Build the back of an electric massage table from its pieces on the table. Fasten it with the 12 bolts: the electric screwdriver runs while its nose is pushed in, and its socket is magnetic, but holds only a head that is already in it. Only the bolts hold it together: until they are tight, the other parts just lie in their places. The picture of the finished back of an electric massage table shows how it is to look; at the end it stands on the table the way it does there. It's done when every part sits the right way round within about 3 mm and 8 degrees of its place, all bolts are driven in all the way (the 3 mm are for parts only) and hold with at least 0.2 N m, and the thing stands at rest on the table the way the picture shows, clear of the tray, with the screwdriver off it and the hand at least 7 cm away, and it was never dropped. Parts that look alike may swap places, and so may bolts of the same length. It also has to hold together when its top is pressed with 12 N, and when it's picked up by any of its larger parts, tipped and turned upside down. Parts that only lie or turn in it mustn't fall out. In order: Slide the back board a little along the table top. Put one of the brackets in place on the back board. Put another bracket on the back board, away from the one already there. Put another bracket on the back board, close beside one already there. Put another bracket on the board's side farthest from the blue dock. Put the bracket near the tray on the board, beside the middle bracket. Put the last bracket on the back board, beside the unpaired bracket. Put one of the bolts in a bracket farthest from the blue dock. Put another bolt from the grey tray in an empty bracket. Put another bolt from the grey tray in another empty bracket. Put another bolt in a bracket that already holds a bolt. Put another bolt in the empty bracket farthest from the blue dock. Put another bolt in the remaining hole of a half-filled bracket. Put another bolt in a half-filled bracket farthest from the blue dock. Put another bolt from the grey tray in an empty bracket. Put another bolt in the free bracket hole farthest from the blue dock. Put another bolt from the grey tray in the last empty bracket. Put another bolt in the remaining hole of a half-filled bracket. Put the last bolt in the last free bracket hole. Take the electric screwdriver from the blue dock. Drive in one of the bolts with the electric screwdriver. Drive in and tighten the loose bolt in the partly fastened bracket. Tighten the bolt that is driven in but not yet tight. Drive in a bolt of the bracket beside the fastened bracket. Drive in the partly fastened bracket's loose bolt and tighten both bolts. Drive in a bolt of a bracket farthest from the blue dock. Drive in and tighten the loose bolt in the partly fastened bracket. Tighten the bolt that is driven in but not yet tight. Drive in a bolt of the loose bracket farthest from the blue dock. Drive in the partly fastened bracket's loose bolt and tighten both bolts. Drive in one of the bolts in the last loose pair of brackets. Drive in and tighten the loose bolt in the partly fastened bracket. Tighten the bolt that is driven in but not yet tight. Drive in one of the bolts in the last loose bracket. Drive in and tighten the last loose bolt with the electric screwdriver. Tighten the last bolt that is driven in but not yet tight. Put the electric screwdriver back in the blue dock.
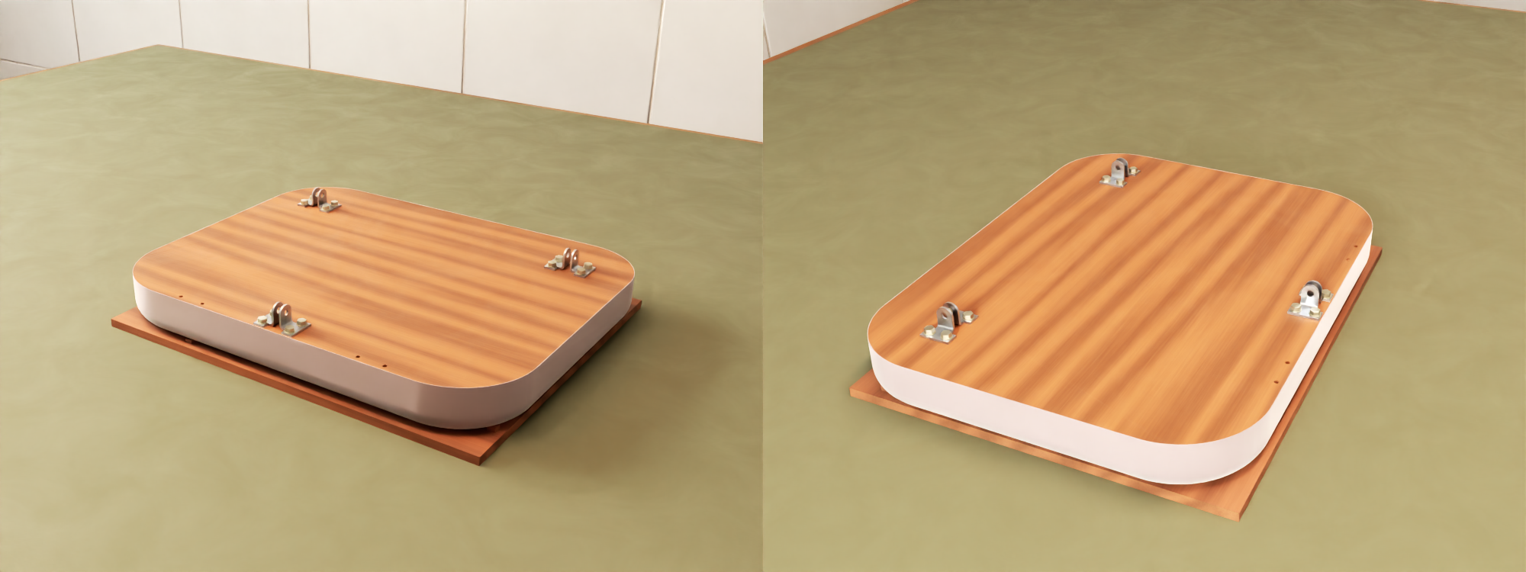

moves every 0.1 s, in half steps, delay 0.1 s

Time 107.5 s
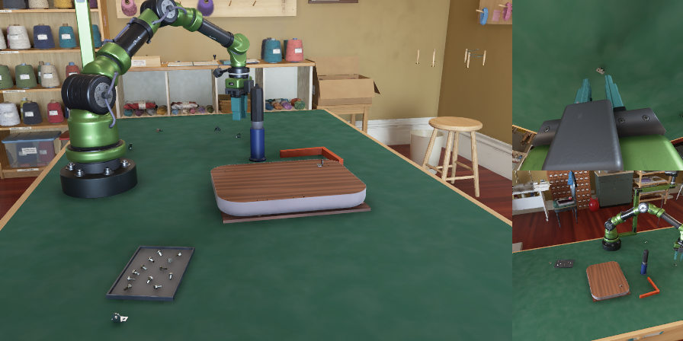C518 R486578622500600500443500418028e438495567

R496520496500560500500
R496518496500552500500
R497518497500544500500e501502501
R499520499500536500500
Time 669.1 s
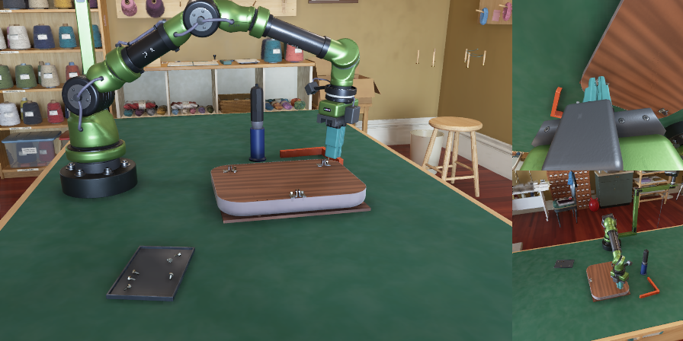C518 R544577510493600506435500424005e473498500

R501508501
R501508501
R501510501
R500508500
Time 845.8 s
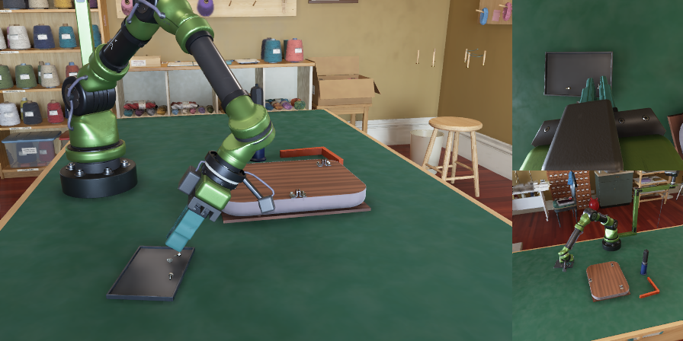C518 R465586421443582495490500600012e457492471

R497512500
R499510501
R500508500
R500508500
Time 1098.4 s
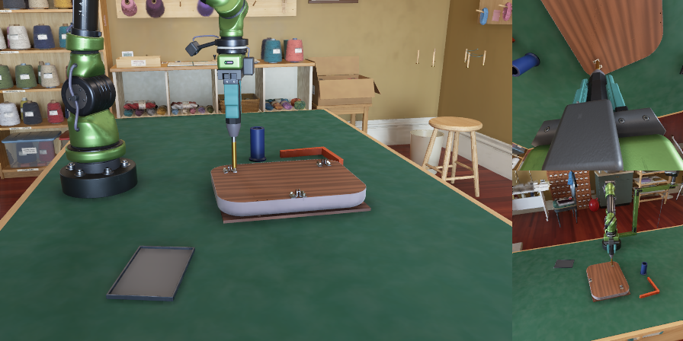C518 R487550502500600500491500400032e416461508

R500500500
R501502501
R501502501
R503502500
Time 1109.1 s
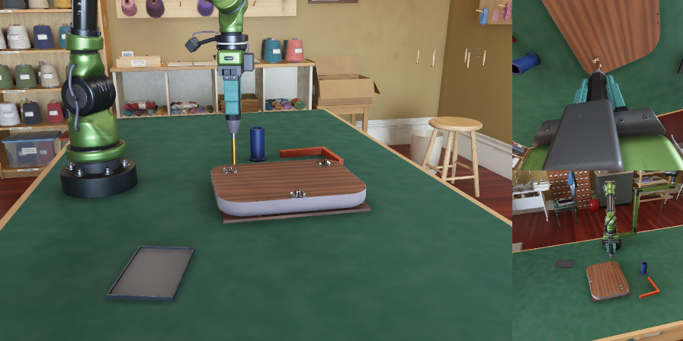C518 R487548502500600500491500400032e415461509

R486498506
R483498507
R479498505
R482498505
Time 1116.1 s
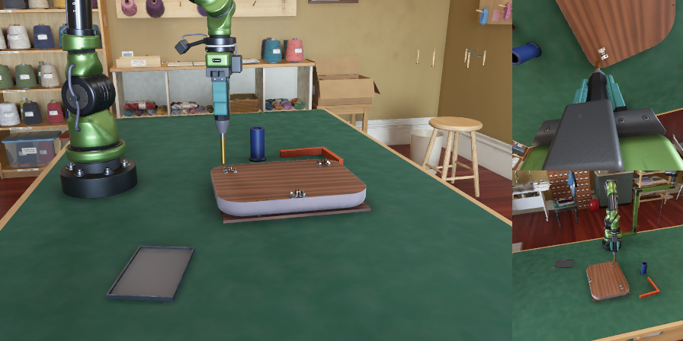C518 R480549508500600500491500400032e410460511

R502498486
R505498483
R503498484
R502498486
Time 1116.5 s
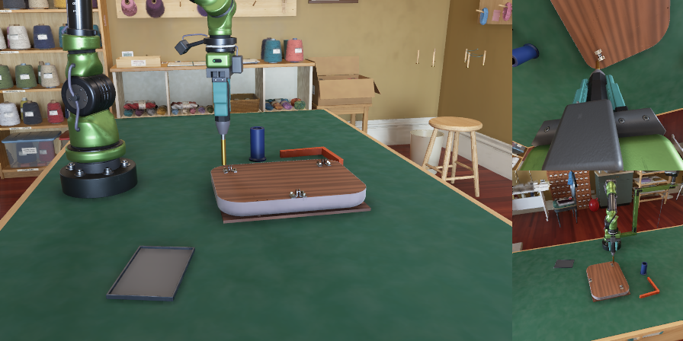C518 R481549505500600500491500400032e410460510

R502500489
R501500493
hold
hold
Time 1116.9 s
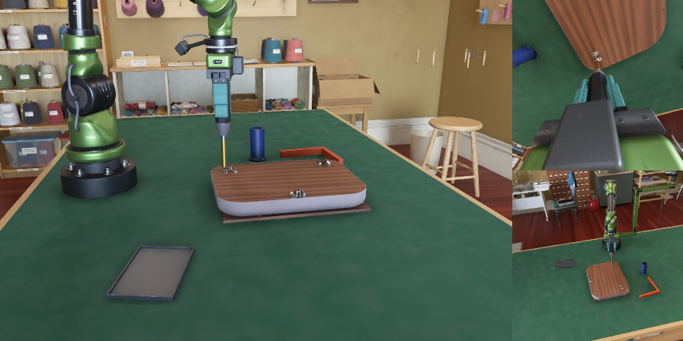C518 R481550504500600500491500400032e411460510

R500500500
R500502500
R500504500
hold
R501502501
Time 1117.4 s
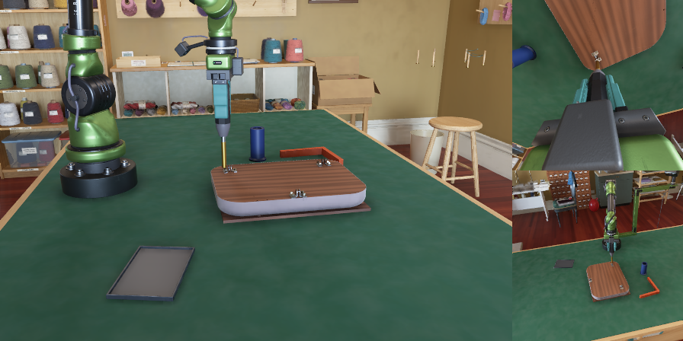C518 R481550504500600500491500400032e411460510

hold
R499502501
hold
hold
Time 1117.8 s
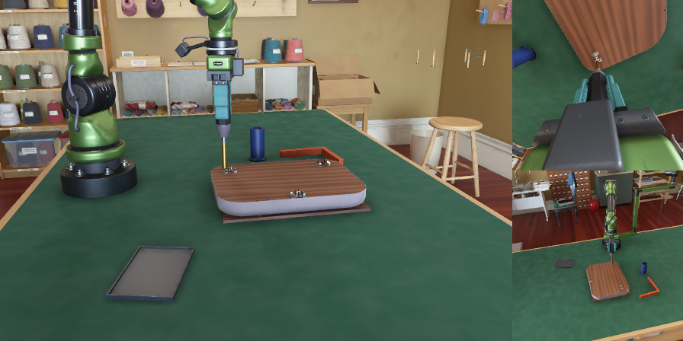C518 R481551504500600500491500400032e411460510

hold
R499504501
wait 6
R500504503
hold
R500502503
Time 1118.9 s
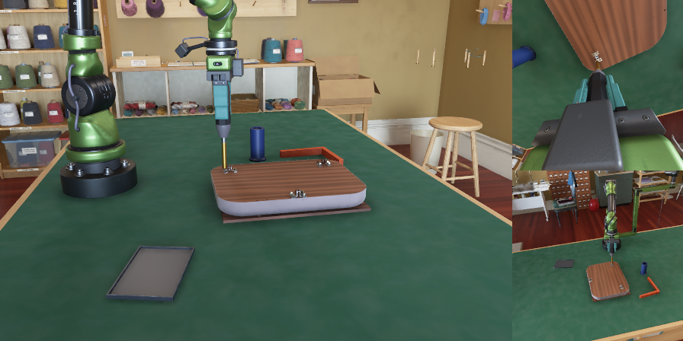C518 R481551504500600499491499400032e411460510

R500502503
hold
hold
R499502501
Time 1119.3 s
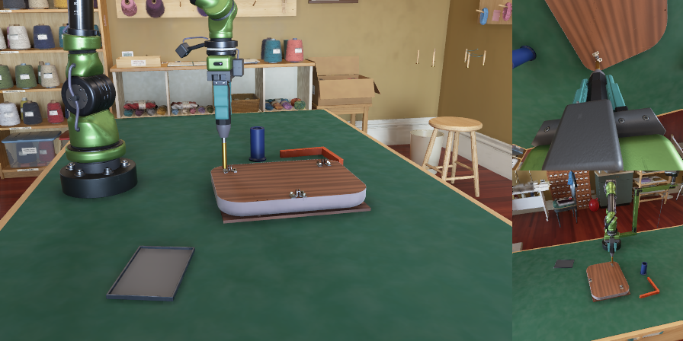C518 R481551504500600499491499400032e411460510

hold
R500502500
hold
R501502499
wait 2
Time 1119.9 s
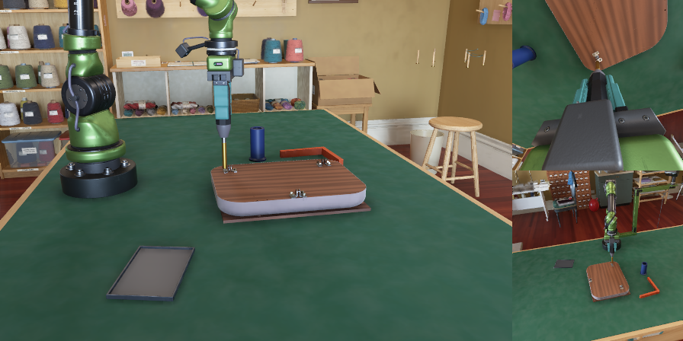C518 R482551504500600500491500400032e412460510

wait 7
R500502500
hold
R499504501
hold
R500506500
R499506499
hold
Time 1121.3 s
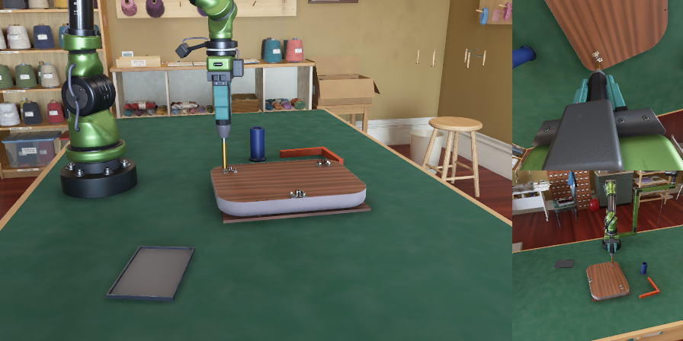C518 R482551504500600499491499400032e412460510

hold
hold
R500500500
hold
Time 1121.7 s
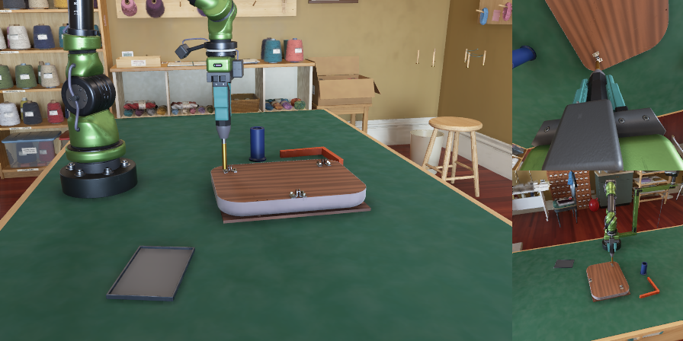C518 R481551504500600500491500400032e411460510

R500500500
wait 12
R501500499
hold
R500500500
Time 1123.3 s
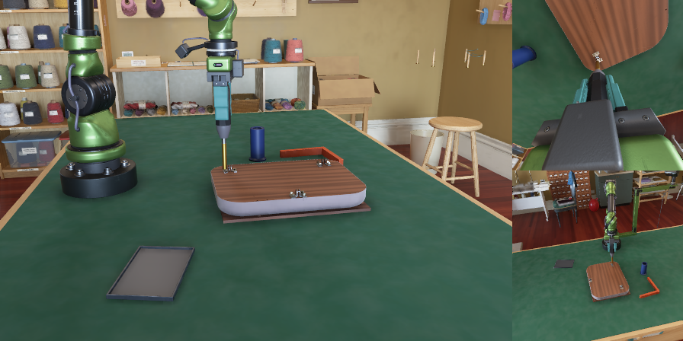C518 R482551504500600500491500400032e412460510

R499500501
R497500500
hold
R497500497
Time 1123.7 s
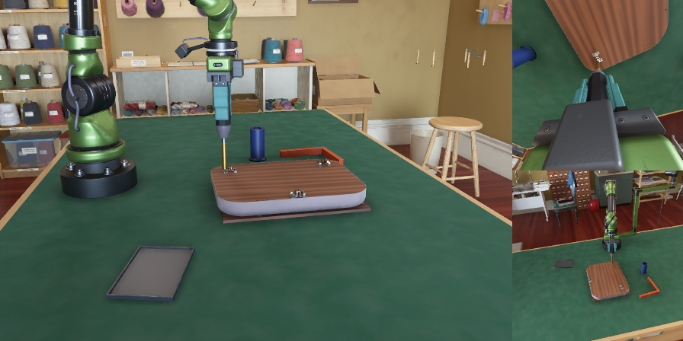C518 R481551504500600500491500400032e411460510

R500500497
R501500496
R501500499
R500500500
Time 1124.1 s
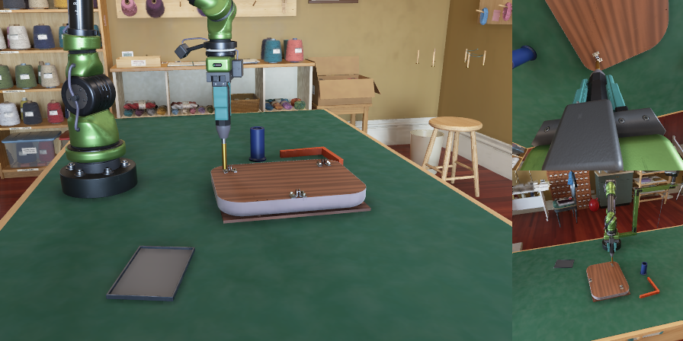C518 R481551504500600501491501400032e412460510

R500500503
R500502503
hold
R500504500
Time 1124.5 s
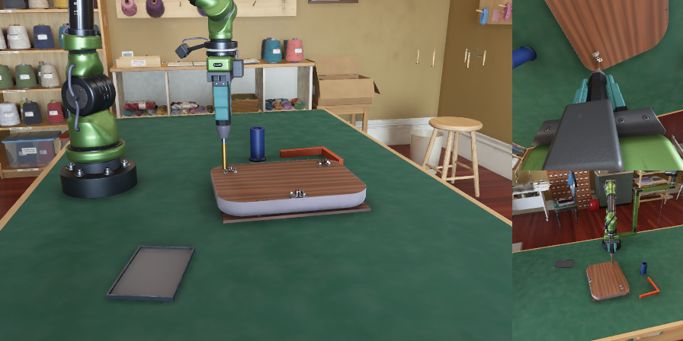C518 R481551504500600500491500400032e412460510

R500506500
R499508501
R497506500
hold
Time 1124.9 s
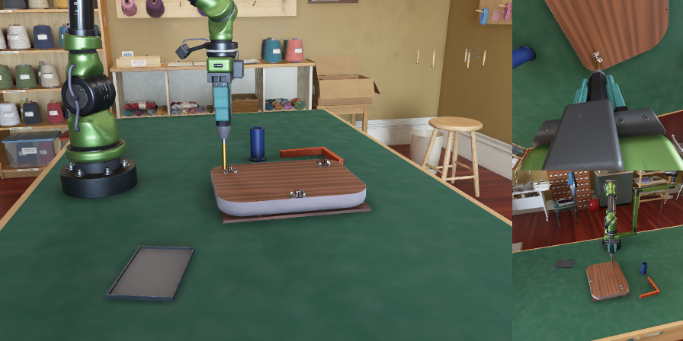C518 R481552504500600500491500400032e412460510

R499506499
hold
hold
R500506500
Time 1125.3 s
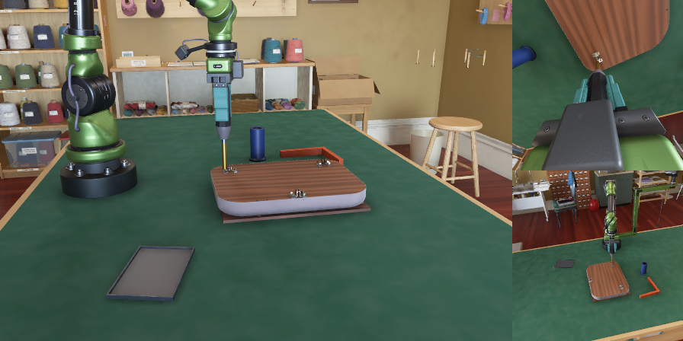C518 R481552504500600500491500400032e412460510

hold
hold
hold
hold
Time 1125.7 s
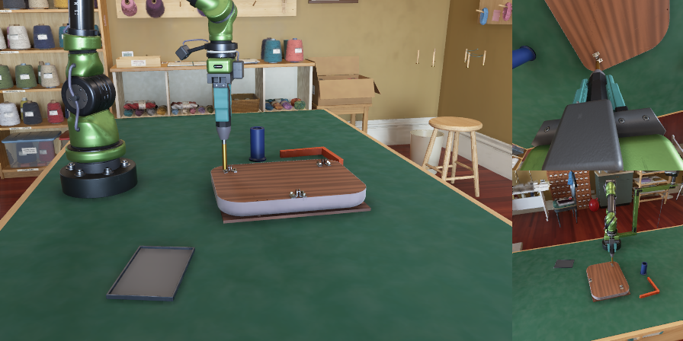C518 R482552504500600500491500400032e412460510

hold
hold
hold
hold
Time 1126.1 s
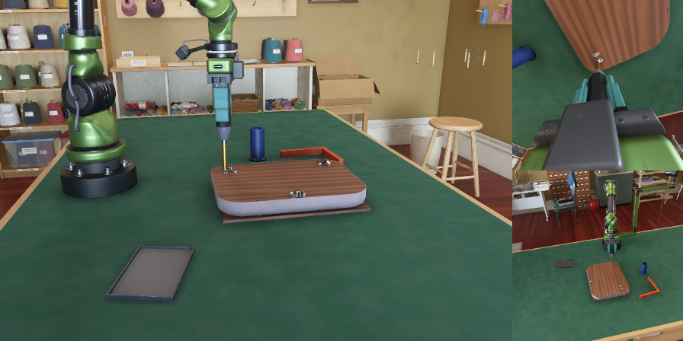C518 R481552504500600500491500400032e412460510

R500504500
R500502500
R500500500
R500500500
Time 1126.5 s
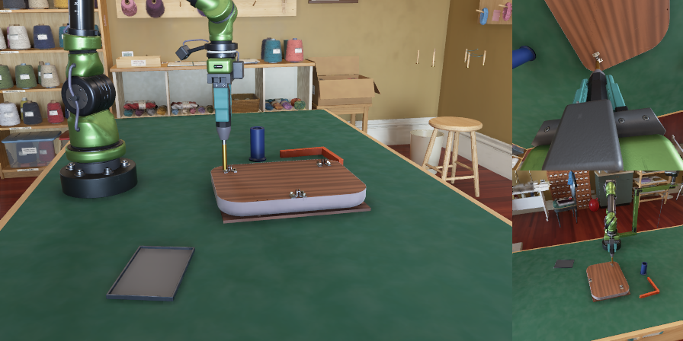C518 R482552504500600500491500400032e412460510

R500500500
hold
hold
hold
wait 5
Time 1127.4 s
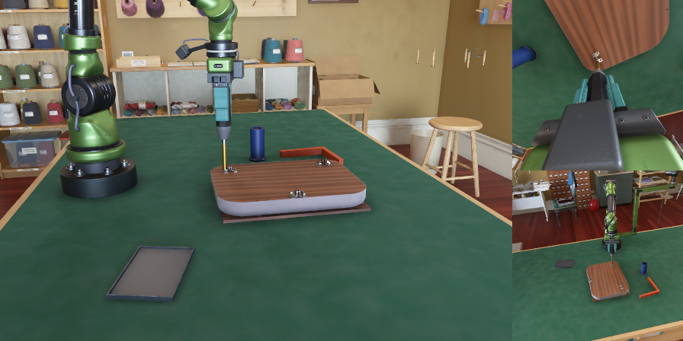C518 R482552504500600500491500400032e412460510

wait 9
R500500500
R500496500
R500492500
R501488499
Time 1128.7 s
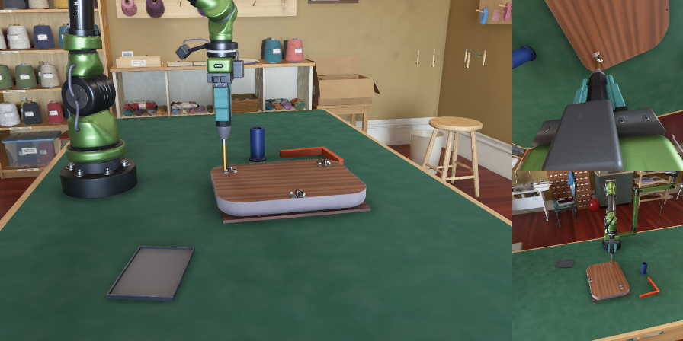C518 R481552504500600500491500400032e412460510

R503486497
R503492497
R503496494
R504498493
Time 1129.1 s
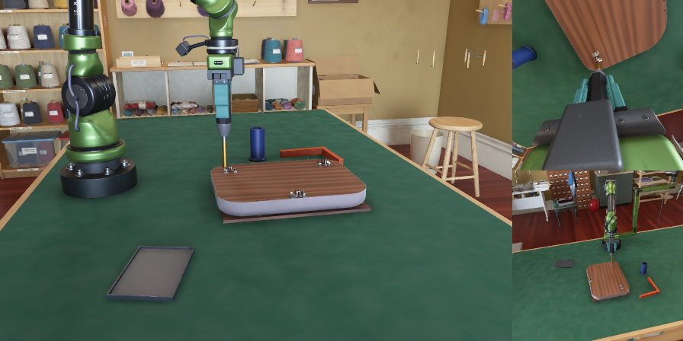C518 R482550504500600500491500400032e412460510

R504498490
R504498490
R502498491
hold
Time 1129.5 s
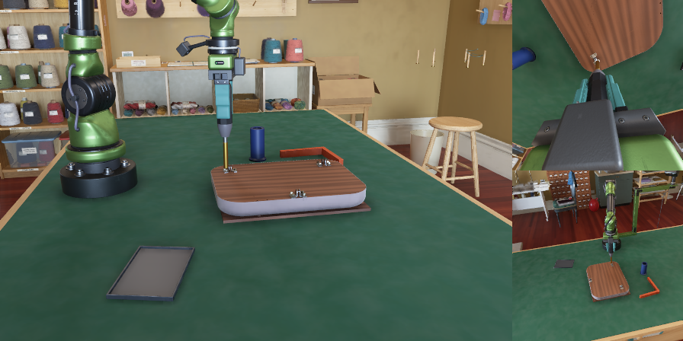C518 R483550502500600500491500400032e412460509

R499498499
hold
R500500500
R500502500
R499502501
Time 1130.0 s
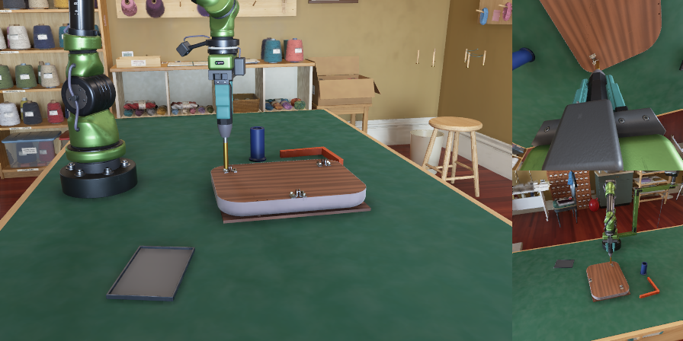C518 R483550501500600500491500400032e412460509

R499502501
R501502501
hold
R500502500
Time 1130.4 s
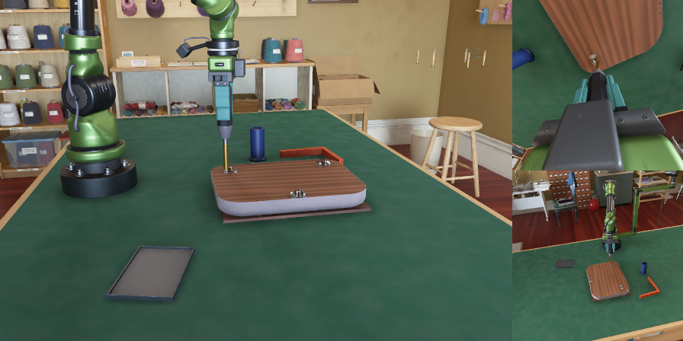C518 R483551501500600500491500400032e413460509

hold
hold
R499500499
hold
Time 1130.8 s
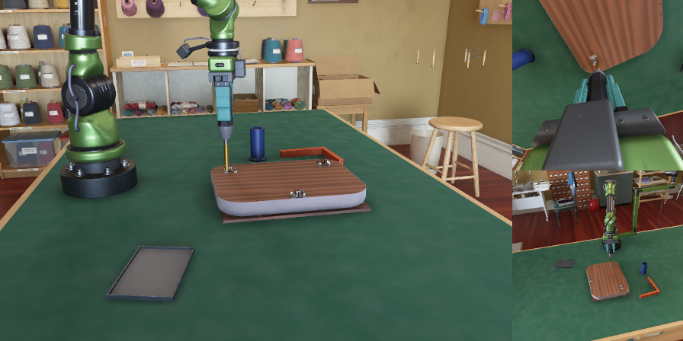C518 R483551501500600500491500400032e413460509

hold
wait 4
R497502500
R496502499
hold
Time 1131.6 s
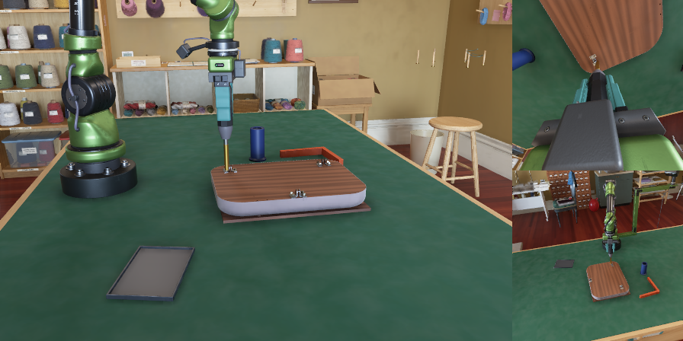C518 R483551501501600500491500400032e412460510

R494502500
R494500500
hold
hold
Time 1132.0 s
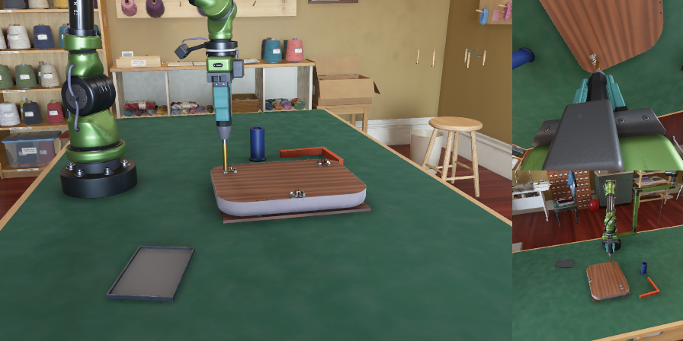C518 R482551501500600500491500400032e412460510

hold
hold
hold
hold
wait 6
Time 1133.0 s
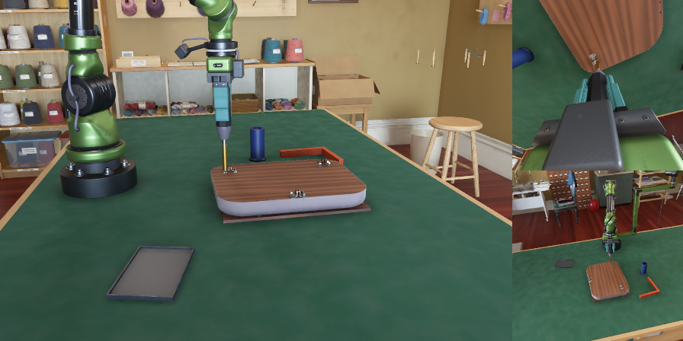C518 R482551501500600500491500400032e412460510

hold
hold
R500500500
R500502500
R500504500
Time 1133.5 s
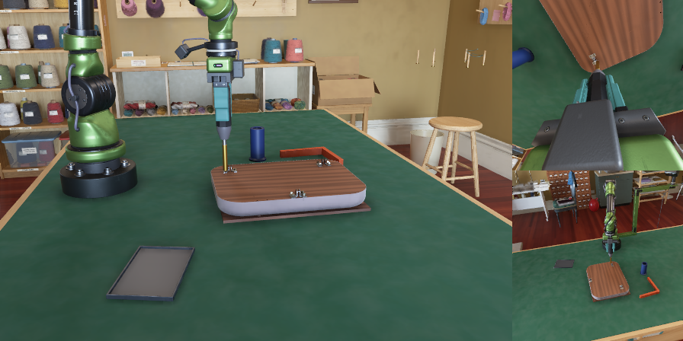C518 R482551501500600500491500400032e412460510

R499506499
R499508499
R500508500
hold
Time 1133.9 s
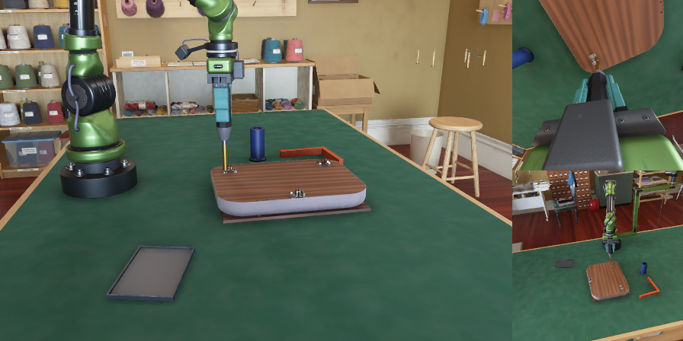C518 R482552501500600500491500400032e412460509

hold
hold
hold
hold
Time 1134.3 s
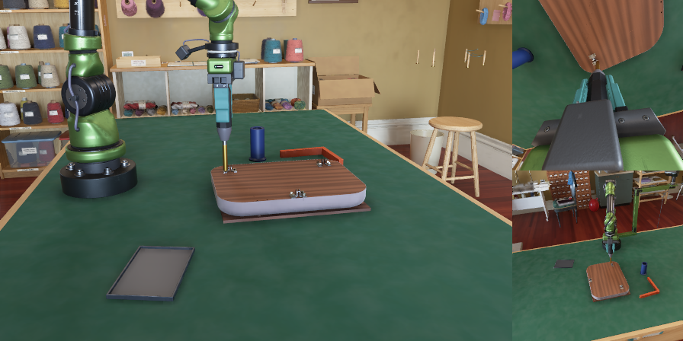C518 R482552501500600500491500400032e413460509

hold
R500506500
hold
R500506500
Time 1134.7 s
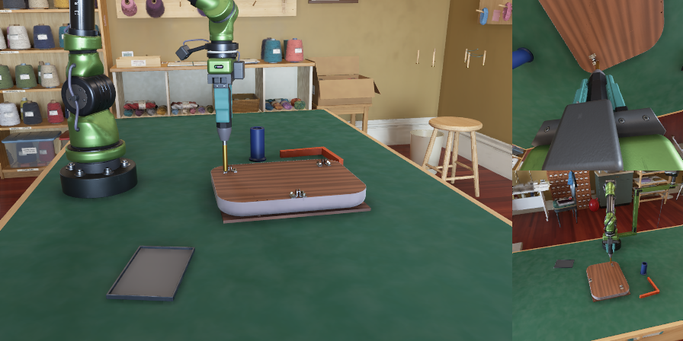C518 R482552501500600500491500400032e413460509

R499508499
hold
hold
R500506500
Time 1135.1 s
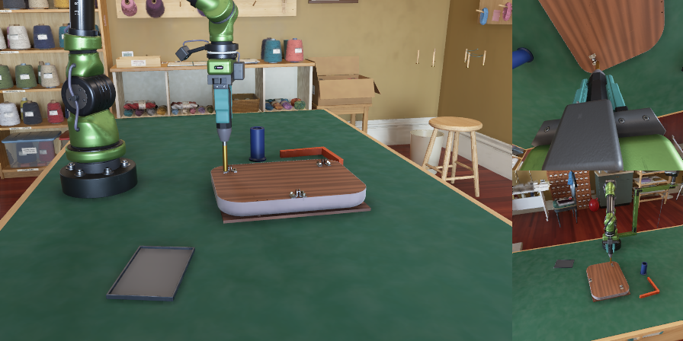C518 R482552501500600500491500400032e413460509

hold
hold
hold
R499508499
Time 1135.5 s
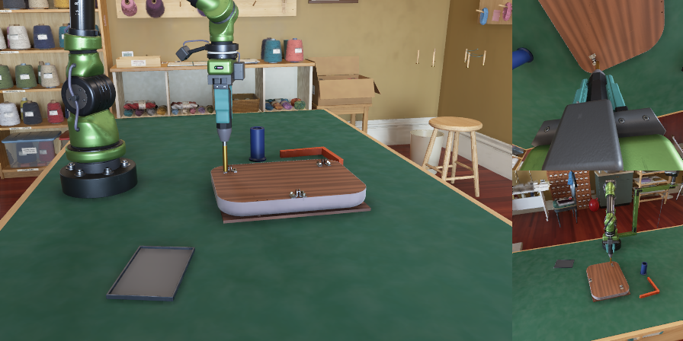C518 R482552501500600500491500400032e413460509

hold
hold
R500506500
hold
